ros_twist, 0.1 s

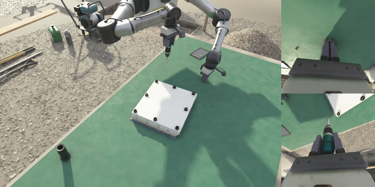R 400 -260 314, 1 -1 -100, 0 -100 1, 31. L 540 -9 14, -8 -1 -100, 11 -99 0, 2. Base. Camera 1048 -1000 878, -55 45 -70, 64 77 -1

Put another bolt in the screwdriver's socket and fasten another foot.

right_twist: {linear: {x: 0.000, y: 0.000, z: 0.000}, angular: {x: 0.00, y: 0.00, z: 0.00}}
right_gripper: {position: 0.000}
left_twist: {linear: {x: 0.000, y: 0.000, z: 0.000}, angular: {x: 0.00, y: 0.00, z: 0.00}}
left_gripper: {position: 0.000}
cmd_vel: {linear: {x: 0.000, y: 0.000}, angular: {z: 0.00}}
